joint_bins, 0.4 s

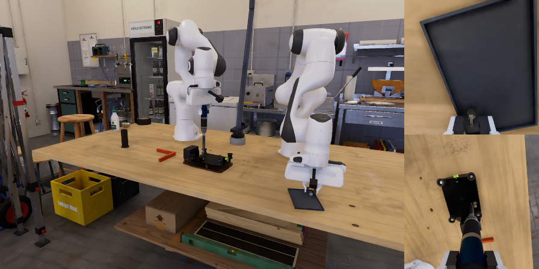R joints -1 1 43 127 -1 52 -33, 459 -6 1034, 1 1 -100, 97 -26 0, 29. L joints -20 27 3 137 -5 16 -187, 531 491 783, 0 0 -100, 9 -100 0, 17. Camera 1516 540 1229, -86 -45 -25, -47 88 0

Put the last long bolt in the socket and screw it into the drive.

128 129 128 129 127 126 129 0 128 130 128 127 128 127 128 53
